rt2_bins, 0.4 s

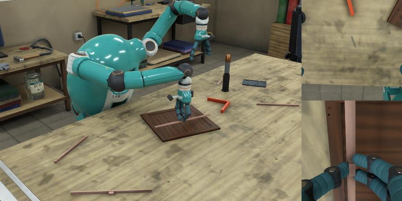R 579 15 81, 0 -1 -100, -95 31 0, 2, tips 0 -10 144, 12 9 146, -12 9 146. L 353 403 259, -1 0 -100, 0 -100 0, 126, tips 0 75 145, 12 -74 147, -12 -74 147. Base. Camera 1522 -1067 813, -67 62 -41, 68 73 -1

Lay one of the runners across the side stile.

0 131 148 104 128 128 118 255 128 128 128 128 128 128 128 128 128 128 128 128 128 128 128 0 128 128 128 128 128 128 128 128 128 128 128 128
